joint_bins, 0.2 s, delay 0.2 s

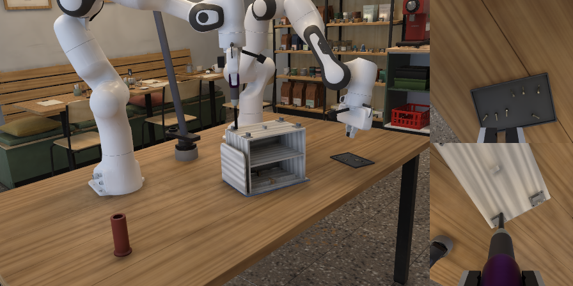R joints 49 -23 -4 137 -2 66 4, 367 -63 1132, 0 0 -100, 67 -75 0, 36. L joints 16 18 -17 130 28 41 33, 574 348 877, -9 -22 -97, -83 55 -5, 8. Camera 1325 -1063 1343, -70 65 -30, 69 72 -6

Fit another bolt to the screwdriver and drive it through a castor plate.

128 128 128 128 128 128 128 85 127 144 130 125 128 112 126 28
